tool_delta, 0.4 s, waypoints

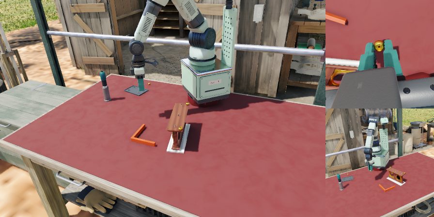R -153 574 1229, 0 100 0, -10 0 99, 17. Camera 760, -3 50 87, 100 7 0

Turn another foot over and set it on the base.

R500401498500500437497
